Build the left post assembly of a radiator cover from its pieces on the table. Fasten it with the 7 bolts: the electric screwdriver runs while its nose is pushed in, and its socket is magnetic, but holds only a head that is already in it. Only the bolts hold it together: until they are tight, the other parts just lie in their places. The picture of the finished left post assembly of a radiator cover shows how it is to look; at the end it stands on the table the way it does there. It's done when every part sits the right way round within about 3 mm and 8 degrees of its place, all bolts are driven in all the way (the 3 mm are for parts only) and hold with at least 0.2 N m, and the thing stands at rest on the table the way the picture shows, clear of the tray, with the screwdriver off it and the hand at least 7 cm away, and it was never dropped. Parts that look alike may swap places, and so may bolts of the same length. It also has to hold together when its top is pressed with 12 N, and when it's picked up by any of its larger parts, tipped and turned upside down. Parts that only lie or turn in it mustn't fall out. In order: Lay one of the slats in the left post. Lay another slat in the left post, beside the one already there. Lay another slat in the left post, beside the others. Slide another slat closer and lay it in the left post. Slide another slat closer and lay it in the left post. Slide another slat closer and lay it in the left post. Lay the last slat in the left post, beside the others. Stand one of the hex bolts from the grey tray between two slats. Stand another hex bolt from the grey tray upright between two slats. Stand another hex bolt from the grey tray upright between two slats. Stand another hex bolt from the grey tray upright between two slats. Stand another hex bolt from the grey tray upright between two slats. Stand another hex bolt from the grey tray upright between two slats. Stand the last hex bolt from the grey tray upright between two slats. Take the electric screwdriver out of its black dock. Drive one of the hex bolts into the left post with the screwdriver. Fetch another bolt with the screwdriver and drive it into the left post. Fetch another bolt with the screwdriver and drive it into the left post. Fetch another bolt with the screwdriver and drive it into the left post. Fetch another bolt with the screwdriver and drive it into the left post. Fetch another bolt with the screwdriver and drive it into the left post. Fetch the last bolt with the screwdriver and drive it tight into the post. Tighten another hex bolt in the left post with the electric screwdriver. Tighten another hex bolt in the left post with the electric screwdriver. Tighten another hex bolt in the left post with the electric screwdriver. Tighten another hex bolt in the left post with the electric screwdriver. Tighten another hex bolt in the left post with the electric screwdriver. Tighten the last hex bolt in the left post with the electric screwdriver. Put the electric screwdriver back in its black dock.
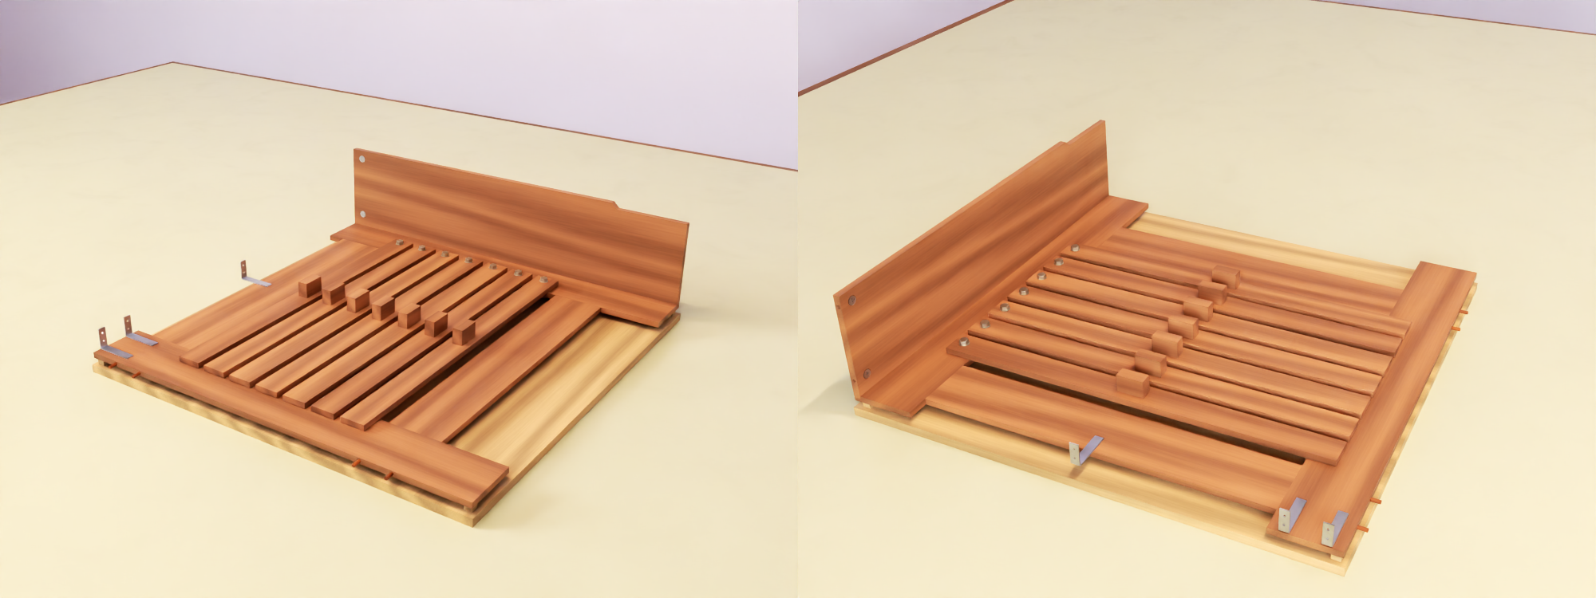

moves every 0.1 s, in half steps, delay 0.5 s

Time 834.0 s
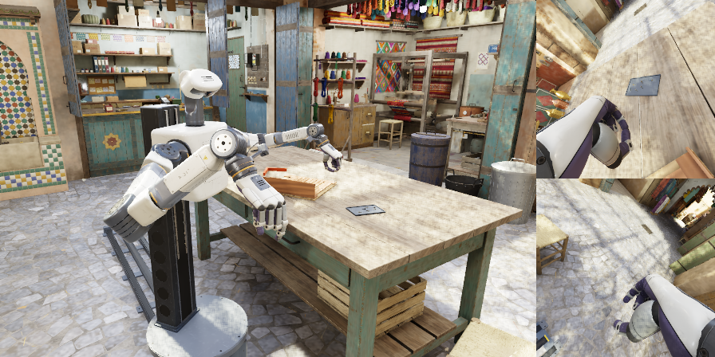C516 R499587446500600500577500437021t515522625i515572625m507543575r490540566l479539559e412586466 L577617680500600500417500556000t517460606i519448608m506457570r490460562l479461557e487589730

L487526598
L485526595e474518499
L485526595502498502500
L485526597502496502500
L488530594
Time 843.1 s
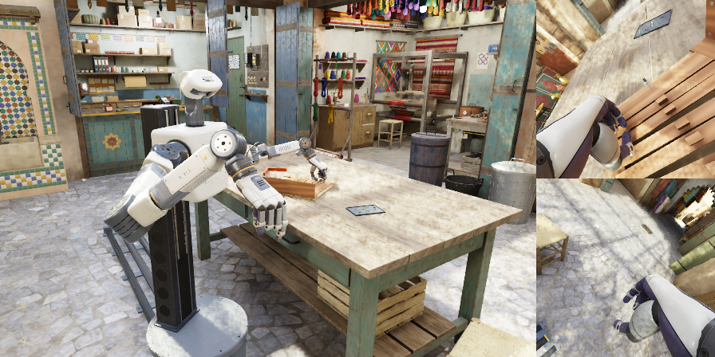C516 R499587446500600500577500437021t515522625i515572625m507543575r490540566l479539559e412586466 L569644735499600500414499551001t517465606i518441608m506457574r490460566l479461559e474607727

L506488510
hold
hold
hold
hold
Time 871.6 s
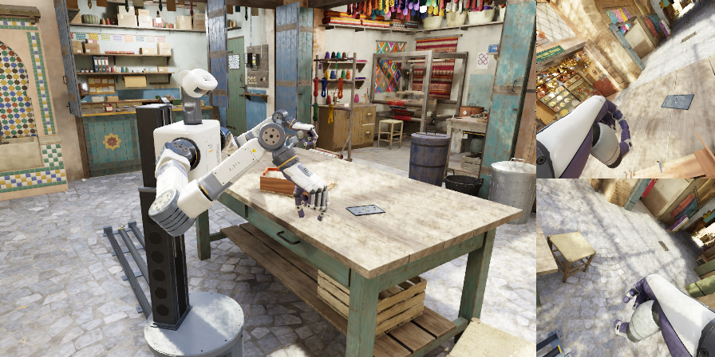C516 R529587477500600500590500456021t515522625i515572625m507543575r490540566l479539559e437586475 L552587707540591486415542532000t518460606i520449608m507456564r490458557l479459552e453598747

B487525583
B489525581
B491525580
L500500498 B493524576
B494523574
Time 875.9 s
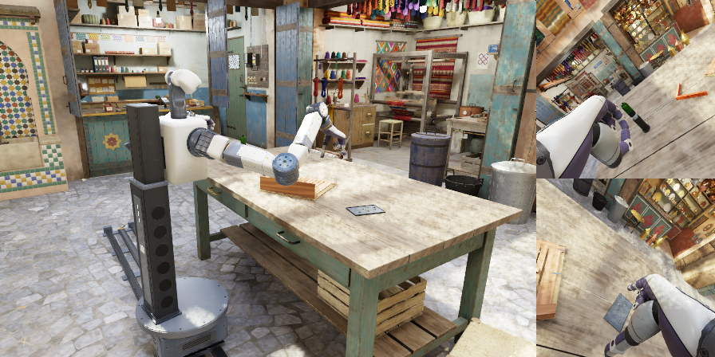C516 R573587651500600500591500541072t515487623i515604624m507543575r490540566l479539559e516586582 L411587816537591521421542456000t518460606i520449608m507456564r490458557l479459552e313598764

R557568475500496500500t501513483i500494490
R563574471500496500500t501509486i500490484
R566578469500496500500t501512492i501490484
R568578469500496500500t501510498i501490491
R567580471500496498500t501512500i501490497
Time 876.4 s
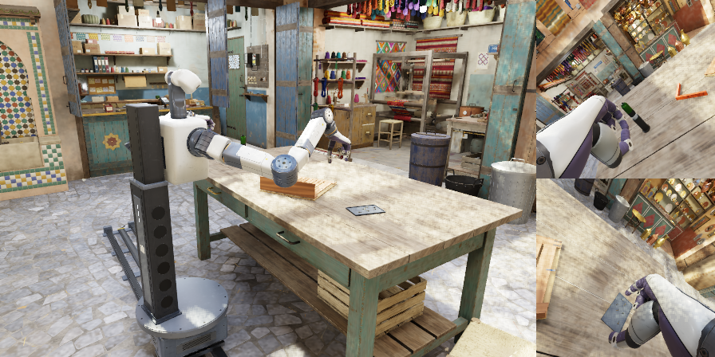C516 R579594649500600500590500543047t515505623i515590626m507543575r490540566l479539559e515587581 L411587816537591521421542456000t518460606i520449608m507456564r490458557l479459552e313598764

R567582473500494498500t501508500i501489500
R565582473i501488500
R559578475500496500500i501494500
R545572482t500504499i501494499
R529562489t499500500i500498499
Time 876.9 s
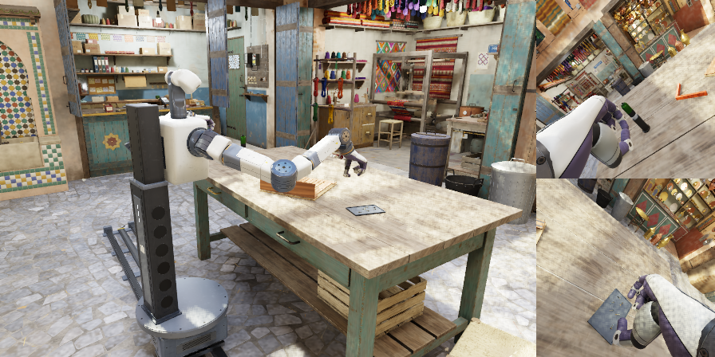C516 R596614641499600500589501546021t517523607i516575608m507543575r490540566l479539559e514592581 L411587816537591521421542456000t518460606i520449608m507456564r490458557l479459552e313598764

R512548497t499501498i501492497m500500498r500500498l500500499
R502530500t501508495i503486493m500500497r500500497l500500497
R500512502500498498500t502513493i503485492m500500497r500500497
Rt501510496i501492496m500500497r500500497l501500497
Rt499497504i498510506m499500502r500500502l500500502
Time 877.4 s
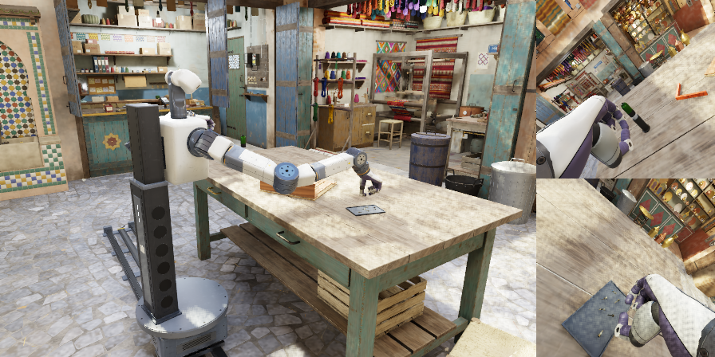C516 R610634635498600500587501549006t518532606i518562608m507543575r490540566l479539559e516597590 L411587816536591521421542456000t518460606i520449608m507456564r490458557l479459552e313598764

Ri498509505r500500502l500500502
Rm500500502
Rt500498501m500500501r500500502l500500502
hold
Rr500500501
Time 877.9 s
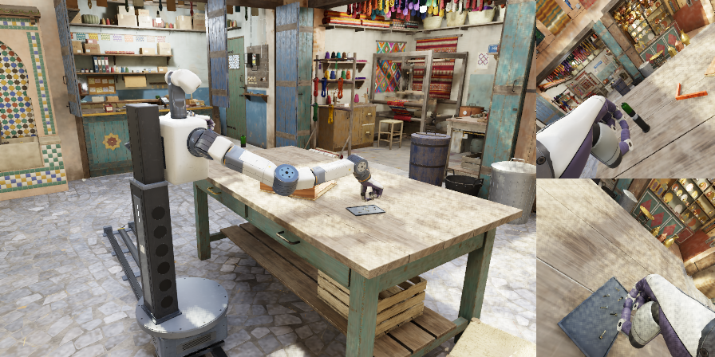C516 R611639635499600500587500550000t518539603i520551603m507543571r490540562l479539556e516599591 L411587816537591521421542456000t518460606i520449608m507456564r490458557l479459552e313598764

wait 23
R500502500
R498516500500496500500
R496532498500490500500
R496536498500488500500
R498530498500490498500
R500526498500494498500
R500524498
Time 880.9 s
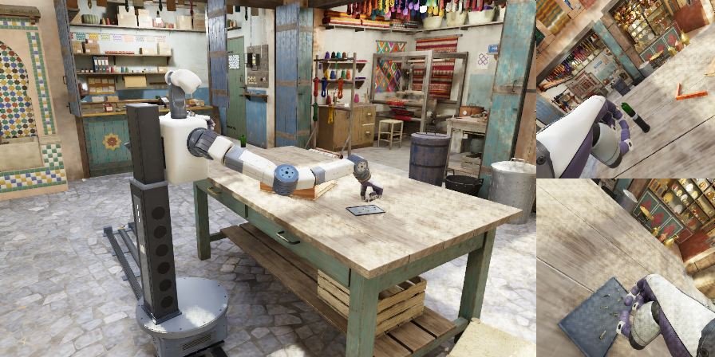C516 R611639635500600500587500550002t517535606i518559608m506543574r490540566l479539560e516599591 L411587816537591521421542456000t518460606i520449608m507456564r490458557l479459552e313598764

R500520500
R500514500
R500510500
R500508500
hold
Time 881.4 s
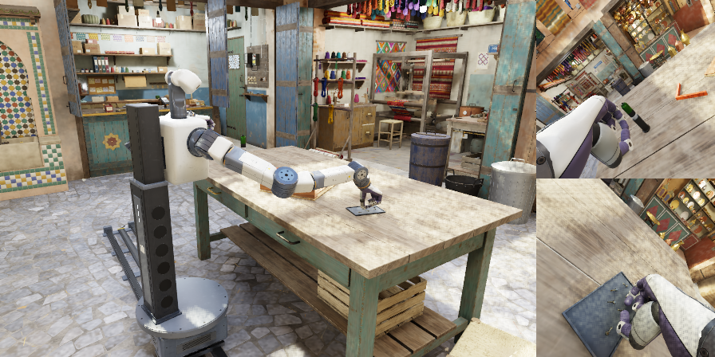C516 R610647634500600500582500557002t517535606i518559608m506543574r490540566l479539560e515602592 L411587816537591521421542456000t518460606i520449608m507456564r490458557l479459552e313598764

hold
hold
Ri500501500
hold
hold
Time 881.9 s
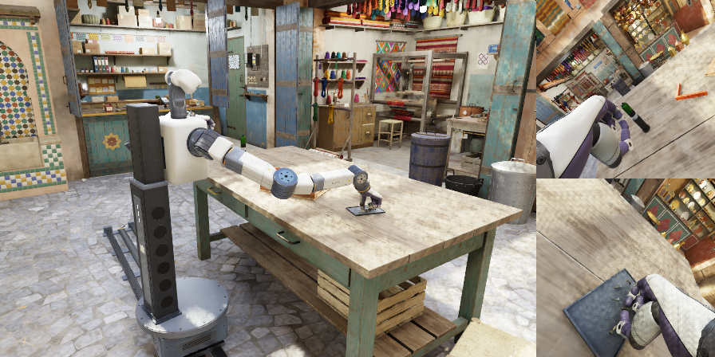C516 R611650634500600500582500557002t517535606i518559608m506543574r490540566l479539560e514603593 L411587816537591521421542456000t518460606i520449608m507456564r490458557l479459552e313598764

Rt500504500i500496501
R500502500
R500504500t500504500i500495500
Ri501495500
Ri501495500
Rt500503500
Rt500499500i499500500
R500500500t500501499i500499499m500500499r500500498l500500499
R500496500m500500498l500500498
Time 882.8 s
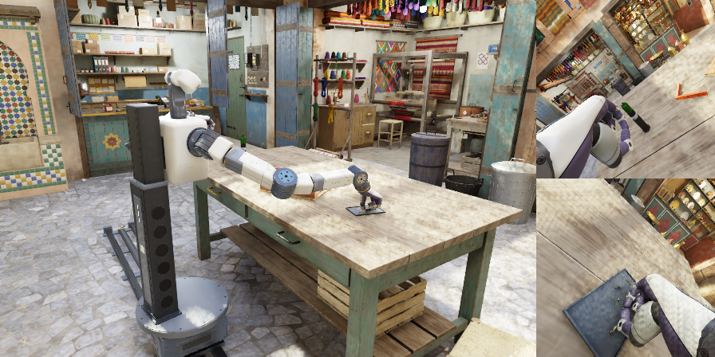C516 R611650634501600500582499557000t517539606i519555608m506543574r490540566l479539560e514603593 L411587816537591521421542456000t518460606i520449608m507456564r490458557l479459552e313598764

R500490500m500500497r500500498
R500482500i500498499r500501498l500501498
R502474500
R502470502
R500468502
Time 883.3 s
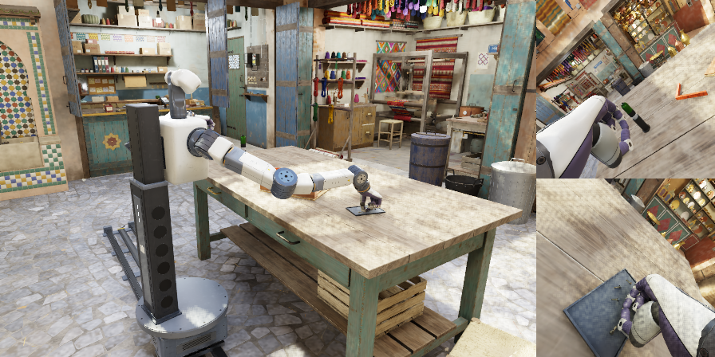C516 R610650634500600500582500557000t517539606i519553608m506543573r490540565l479539559e514603593 L411587816537591521421542456000t518460606i520449608m507456564r490458557l479459552e313598764

R500470500
R500474498
R500480500
R500488500
hold
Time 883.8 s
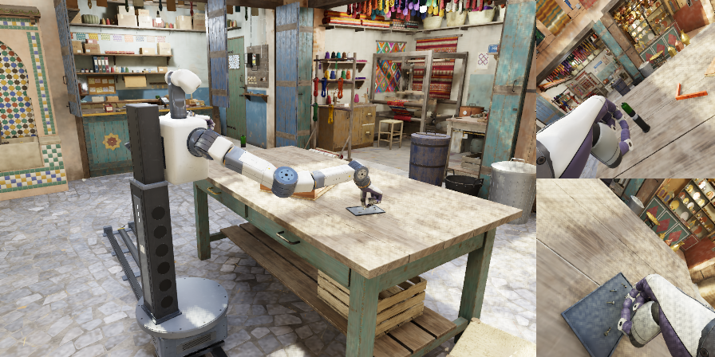C516 R611645635500600500582500557000t517539606i519552608m506543571r490541563l479540557e515601592 L411587816537591521421542456000t518460606i520449608m507456564r490458557l479459552e313598764

hold
hold
hold
hold
hold
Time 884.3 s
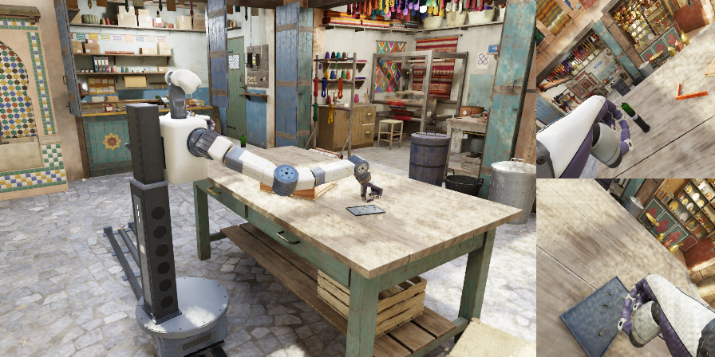C516 R611639634500600500582500557000t517539606i519552608m506543571r490541563l479540557e515599591 L411587816537591521421542456000t518460606i520449608m507456564r490458557l479459552e313598764

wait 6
R500498500
R500482502
R498464506
R487458527500510500500e502486494
R473466557500520500500
R464482578500526502500
R462496588500528502500
R461500594500530500500
R461500596500532500500
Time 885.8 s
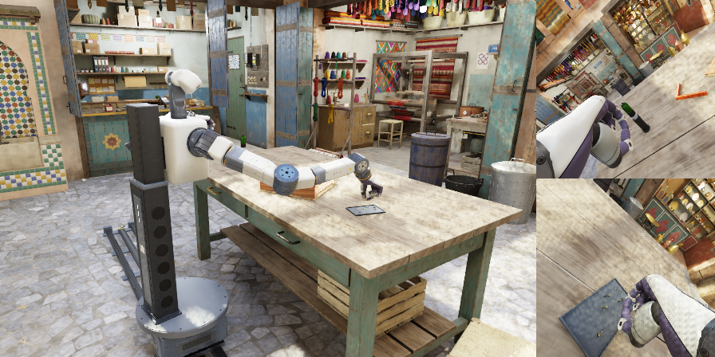C516 R610636635500600500582500557000t517539606i519552608m506543571r490541563l479540557e516598591 L411587816536591521421542456000t518460606i520449608m507456564r490458557l479459552e313598764

R459500594500532500500
R457500596500532500500
R457500596500532500500e511512569
R457500596500532500500
R460500592500532500500
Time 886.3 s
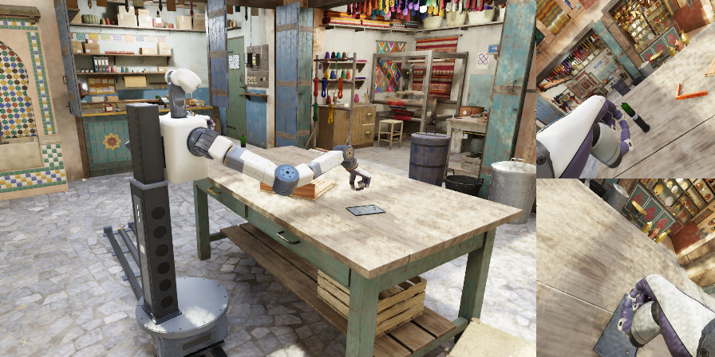C516 R602632654500600500593500537000t517539606i519552608m506543571r490541563l479540557e516600595 L411587816536591521421542456000t518460606i520449608m507456564r490458557l479459552e313598763

R457500594500530500500
R459500594500530500500
R457500596500532502500
R459500596500532500500
R457500596498532500500
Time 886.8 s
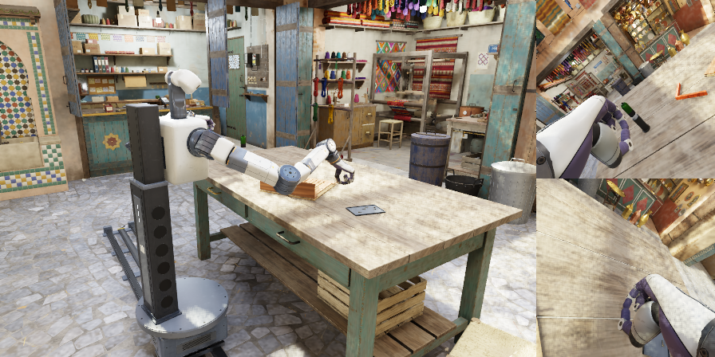C516 R591632679500600500600500509000t517539606i519552608m506543571r490541563l479540557e518604611 L411587816536591521421542456000t518460606i520449608m507456564r490458557l479459552e313598764

R460500592498530500500
R460500590500530500500
R462504588500530500500
R462510584500528500500
R471524563500522500500
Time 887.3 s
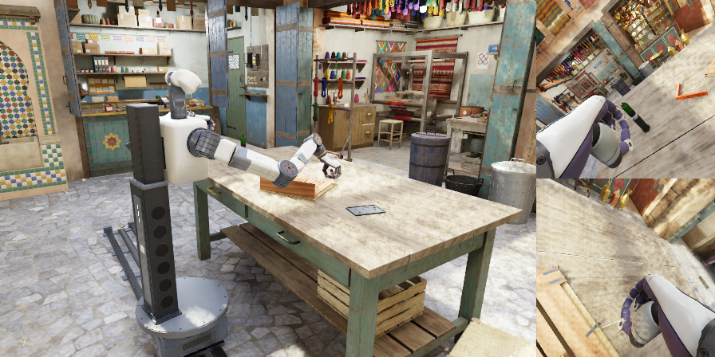C516 R580631703500600501598500481000t517539606i519552608m506543571r490541563l479540557e516605637 L411587816536591521421542456000t518460606i520449608m507456564r490458557l479459552e313598764

R482536539500514500500
R491538516
R498532506
R502520500
hold
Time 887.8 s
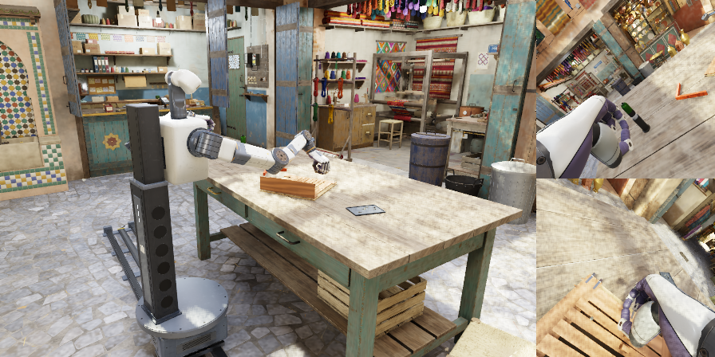C516 R570632726500600500589501455000t517539606i519552608m506543571r490541563l479540557e507596665 L411587816536591521421542456000t518460606i520449608m507456564r490458557l479459552e313598764

hold
hold
hold
hold
hold
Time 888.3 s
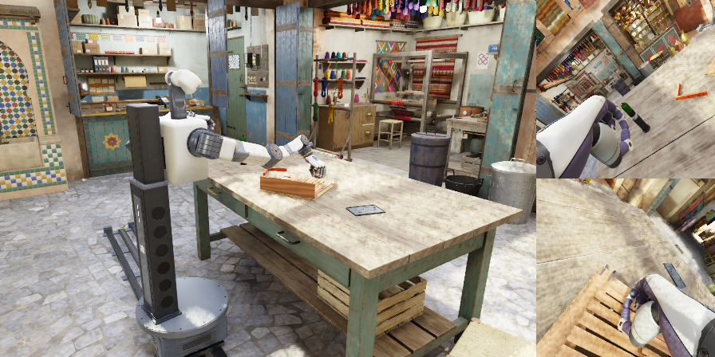C516 R568640732500600500586501449000t517539606i519552608m506543571r490541563l479540557e501594673 L411587816536591521421542456000t518460606i520449608m507456564r490458557l479459552e313598764

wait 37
R498504500
R496512498
R496520496
R498522498
R500518500
R500512502
R498508500
R500506500
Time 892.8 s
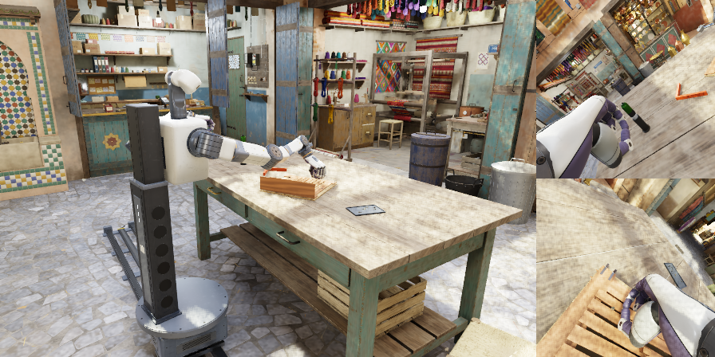C516 R567641732500600500586501450000t517539606i519552608m506543571r490541563l479540557e501595673 L411587816537591521421542456000t518460606i520449608m507456564r490458557l479459552e313598764

hold
R500502500
hold
hold
hold
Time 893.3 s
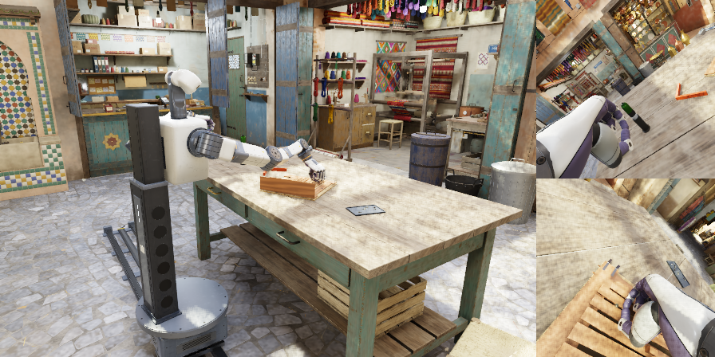C516 R567645731500600500586501450000t517539606i519552608m506543571r490541563l479540557e501597673 L411587816537591521421542456000t518460606i520449608m507456564r490458557l479459552e313598764

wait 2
Ri500499499
Rt500501500i500499500
Rt500498500i500502500
Rt500496500i499504500
Rt500495500i499505500
Rt500497500i499505500m500500502r500500501l500500501
Rr500500502l500500502
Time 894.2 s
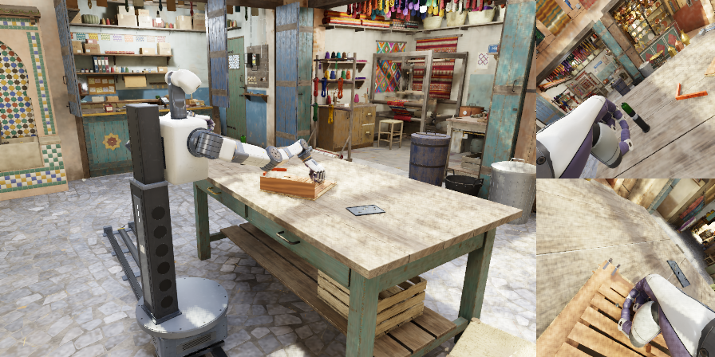C516 R567646731500600500586501450000t517539606i519552608m506543571r490541563l479540557e501597673 L411587816537591521421542456000t518460606i520449608m507456564r490458557l479459552e313598764

Ri500502500m500500502
Rm500500502r500499502l500499502
hold
hold
R500496500
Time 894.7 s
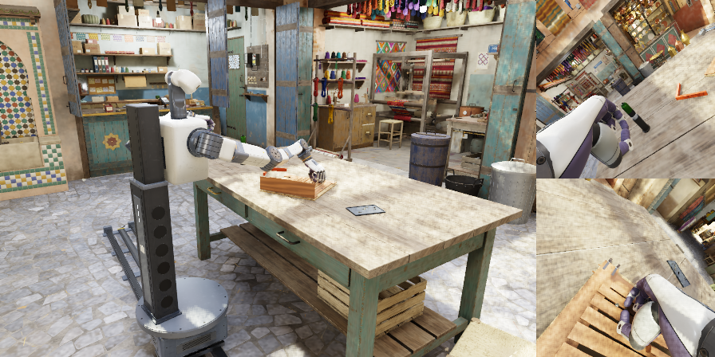C516 R567646731500600500586501450000t517535606i518557608m506543571r490541563l479540557e501597673 L411587816537591521421542456000t518460606i520449608m507456564r490458557l479459552e313598764

R500488500
R500480498
R496472494e513498485
R493464488
R491462480
R487468477500500500500
R489476481
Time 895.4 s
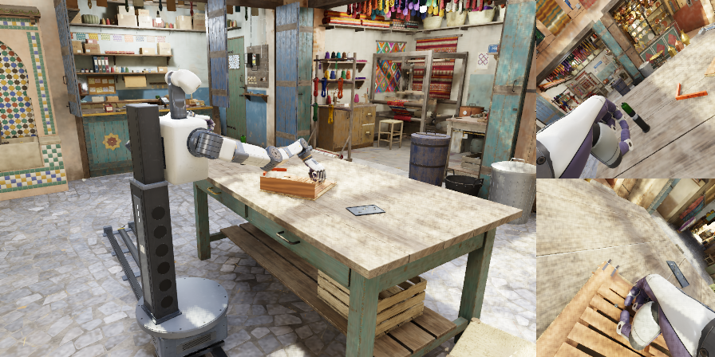C516 R567644731500600500586501450002t517535606i518559608m506543574r490540566l479539560e501597673 L411587816537591521421542456000t518460606i520449608m507456564r490458557l479459552e313598764

hold
hold
hold
hold
hold
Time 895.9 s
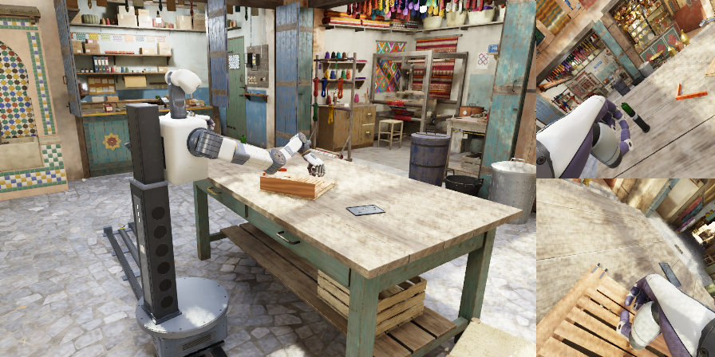C516 R565636727500600501586500450002t517535606i518559608m506543574r490540566l479539560e505599666 L411587816537591521421542456000t518460606i520449608m507456564r490458557l479459552e313598764

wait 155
R500496500
R500482500
R500464498
R500448498
R500438500
R500440500
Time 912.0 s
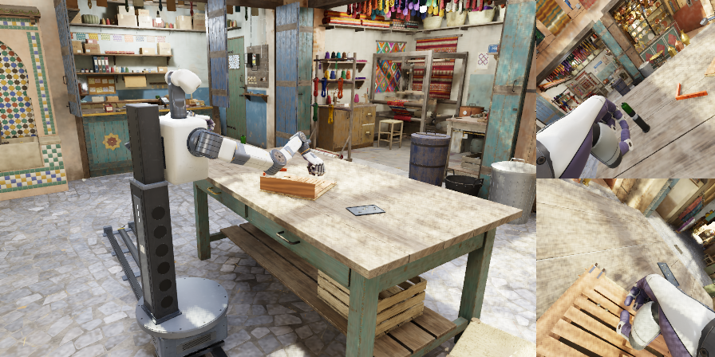C516 R564635727500600500586500450002t517535606i518559608m506543574r490540566l479539560e506599665 L411587816537591521421542456000t518460606i520449608m507456564r490458557l479459552e313598764

R498448500
R500462500
R500474500
hold
R500496500
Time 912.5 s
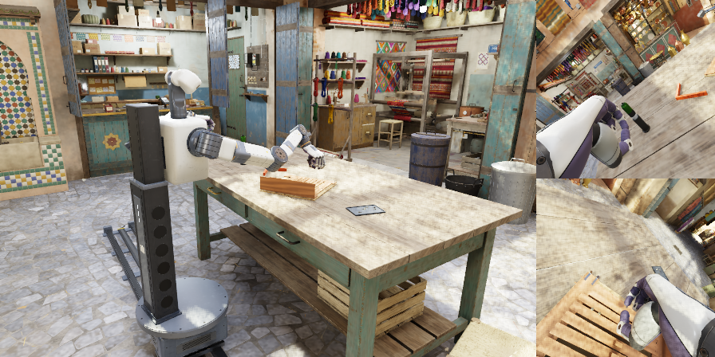C516 R564624726500600501586500450002t517535606i518559608m506543574r490540566l479539560e507595665 L411587816537591521421542456000t518460606i520449608m507456564r490458557l479459552e313598764

hold
hold
hold
hold
B500498502
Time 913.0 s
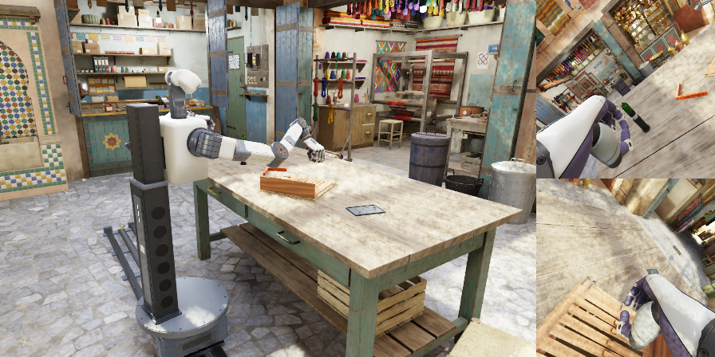C516 R564616726500600500586500450002t517535606i518559608m506543574r490540566l479539560e508591666 L411587816537591521421542456000t518460606i520449608m507456564r490458557l479459552e313598764

B499490508
B497477517
B495463528
B492451536
B489444542
B487440545
B486440546
B484444544
B484452539
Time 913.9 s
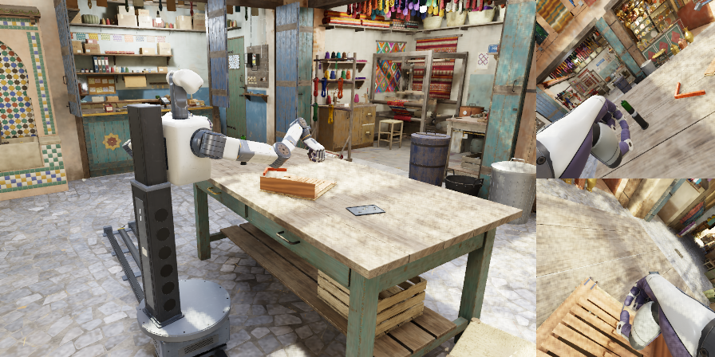C516 R565616728500600500589500454002t517535606i518559608m506543574r490540566l479539560e512591664 L408588810536591522423542452000t518460606i520449608m507456564r490458557l479459552e313598752

B486460533
B489471524
B493485513
hold
hold
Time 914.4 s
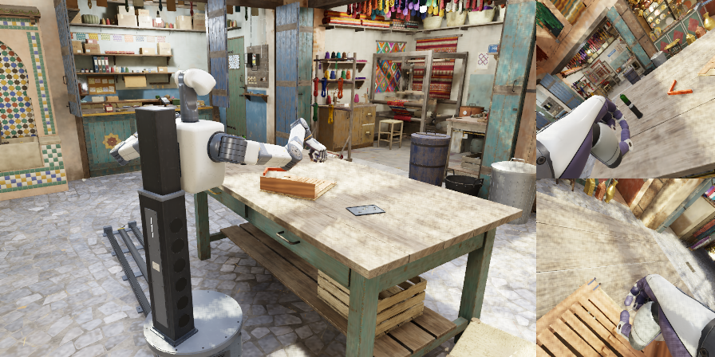C516 R567616726500600500595500469002t517535606i518559608m506543574r490540566l479539560e524591656 L398587782531591528432542440000t518460606i520449608m507456564r490458557l479459552e313598710

hold
hold
hold
hold
hold
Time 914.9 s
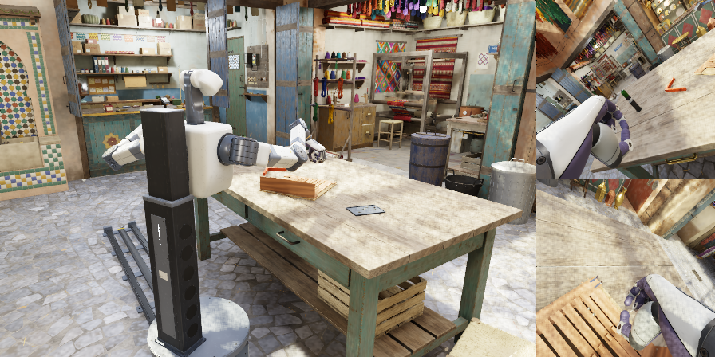C516 R565616725500600501597500476002t517535606i518559608m506543574r490540566l479539560e528591652 L392587768529591531437542435000t518460606i520449608m507456564r490458557l479459552e314598689

hold
hold
hold
hold
hold
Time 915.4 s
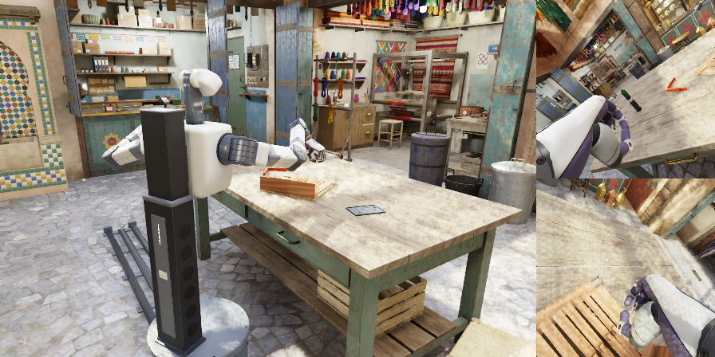C516 R565616726500600501597500476002t517535606i518559608m506543574r490540566l479539560e528591652 L392587768529591531437542435000t518460606i520449608m507456564r490458557l479459552e314598690

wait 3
R502500496500498500500
R509502486500492500500
R517506473500484500500
R526510459500474500500
R533510448500468500500
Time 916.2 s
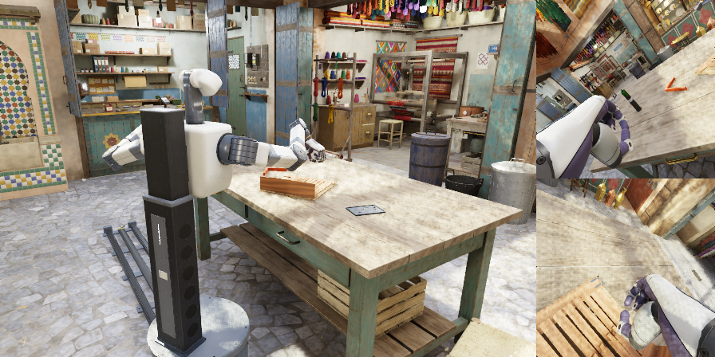C516 R565616726500600500597500476002t517535606i518559608m506543574r490540566l479539560e528591652 L392587768529591531437542435000t518460606i520449608m507456564r490458557l479459552e314598690

R537512442500466500500
R537512442500464500500
R537510440500464500500
R537508440500464502500
R539510440500464502500
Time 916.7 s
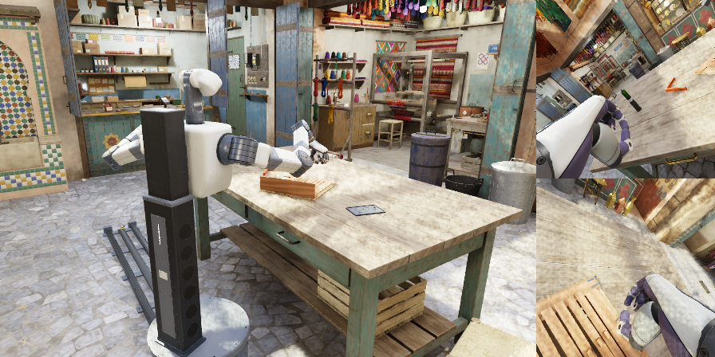C516 R569617719500600500600500490002t517535606i518559608m506543574r490540566l479539560e533596645 L392587768529591531437542435000t518460606i520449608m507456564r490458557l479459552e314598690

R539510442500464500500t500501500e534508412
R537510442500462500500
R537510440500462500500
R537512440500464500500
R539510440500464500500
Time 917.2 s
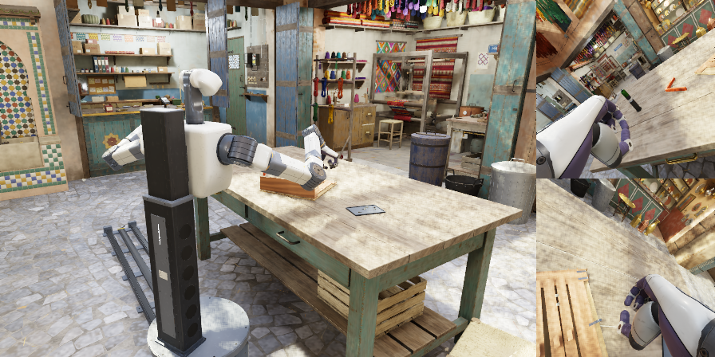C516 R578620704500600500597500522002t517535606i518559608m506543574r490540566l479539560e545605624 L392587768529591531437542435000t518460606i520449608m507456564r490458557l479459552e314598690

R539510440500464502500
R539510442502464502500
R537510442502464500500
R537510440500464500500
R539510440500464500500
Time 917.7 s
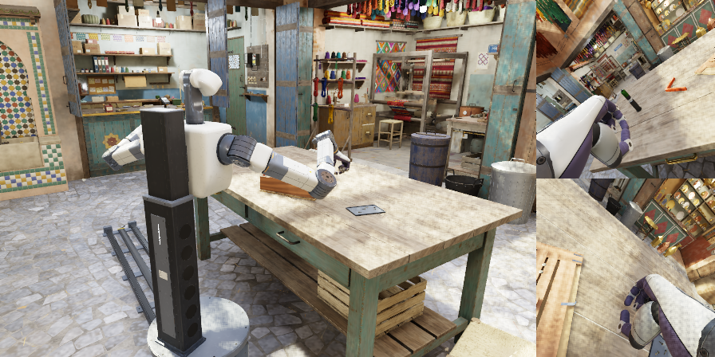C516 R588623688500600500585500553001t517535606i518559608m506543574r490540566l479539560e552606602 L392587768529591531437542435000t518460606i520449608m507456564r490458557l479459552e314598690

R539510440500464500500i500499500
R539510440500464500500t500502499i500497499m500500499r500501499l500501499
R539512440500464500500t501504498i501495498m500500497r500500497l501500497
R541512440500462500500t500500501i499500500m500501500r500500501l501500500
R539512440500462500500t500499501i500502501l500500501
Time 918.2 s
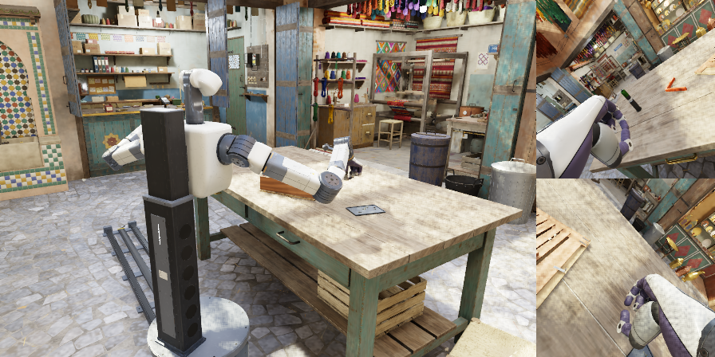C516 R598625673500600500563500578001t517535606i518559608m506543574r490540566l479539560e554604582 L392587768529591531437542435000t518460606i520449608m507456564r490458557l479459552e314598690

R537510442500464500500m500500502r500500502
R537512442500464500500t500499500
R539514440500464500500
R535518444500466500500
R528528453500470500500
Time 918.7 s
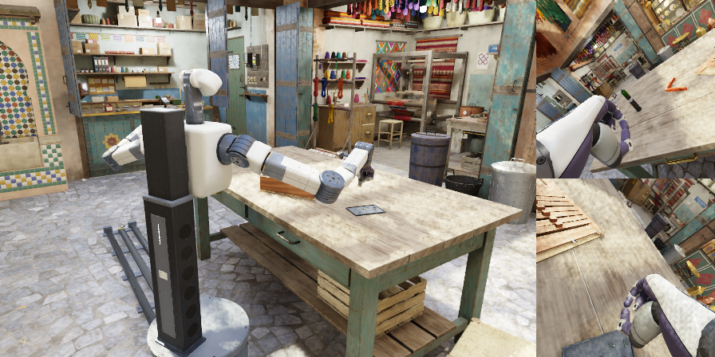C516 R608628657500600500534500594000t518537606i519557607m506543573r490540565l480539559e554600571 L392587768529591531437542435000t518460606i520449608m507456564r490458557l479459552e314598690

R520536469498480500500
R511536484498490500500
R502528496
R500516500
hold
